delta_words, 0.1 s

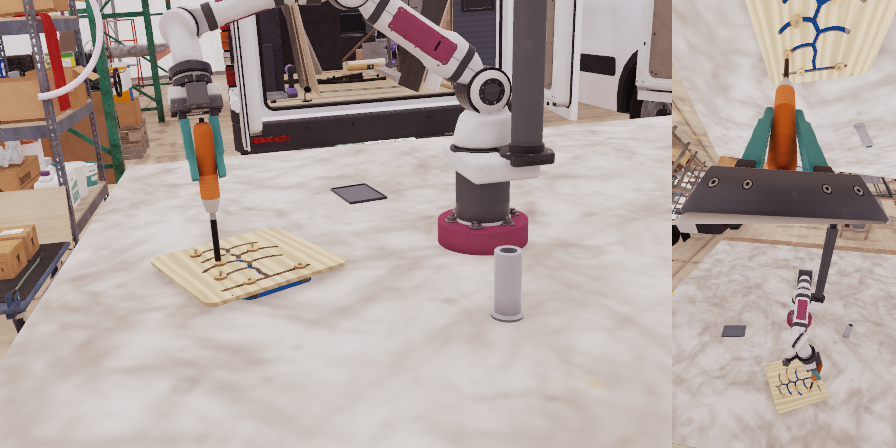R -218 233 1026, 14 91 -39, 94 1 34, 31. Camera 443, -2 31 95, 100 6 0

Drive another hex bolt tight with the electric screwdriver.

R down 1 close 31
